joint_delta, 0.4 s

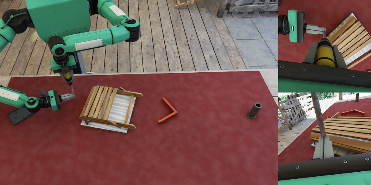R joints 55 56 -82 107 -16 35 -106, 507 -89 115, 3 99 -10, 100 -3 -1, 1. L joints 96 8 -83 94 -83 98 -95, 508 -81 260, -1 1 -100, 3 100 1, 34. Torso joints 574. Base. Camera 1401 -94 1136, -58 27 -77, 41 91 1

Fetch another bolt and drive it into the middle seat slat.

R500500500501500499500519 L499501501501499498500466 B500500500
